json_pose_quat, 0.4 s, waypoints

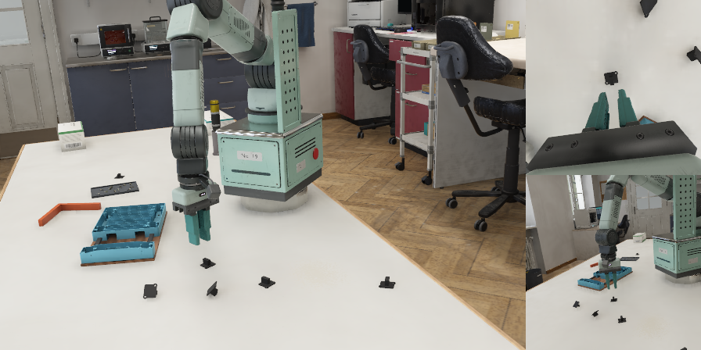R -37 425 826, 0 0 -100, 28 96 0, 20. Camera -783 1411 1347, 48 -83 -30, -87 -48 -6
{"arm": {"position": [-0.037, 0.425, 0.826], "rotation": [0.003, 0.140, 0.990, -0.002], "gripper": 0.020}}

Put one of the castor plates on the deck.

{"arm": {"position": [-0.048, 0.426, 0.778], "rotation": [-0.001, 0.149, 0.989, 0.001]}}
